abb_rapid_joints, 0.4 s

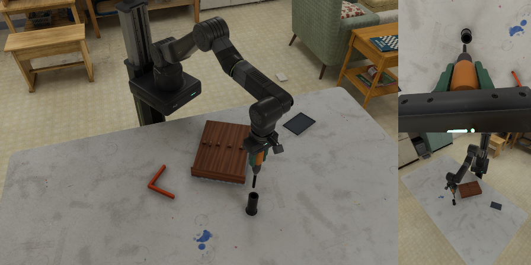R joints 11 62 33 0 85 4, 750 -201 302, 0 0 -100, -26 -97 0, 37. Torso joints 543. Base. Camera 1118 -838 1172, -50 49 -71, 72 69 -3
MoveAbsJ [11.0,62.1,32.7,0.0,85.0,4.1], vmax, fine, tool0;
g_MoveTo 36.8;
Set_torso [542.6];
Set_base [0.0,0.0,0.0];

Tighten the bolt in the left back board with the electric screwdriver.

MoveAbsJ [6.5,49.5,54.6,0.0,75.7,9.9], vmax, fine, tool0;
g_MoveTo 0.0;
Set_base [0.1,0.1,0.0];
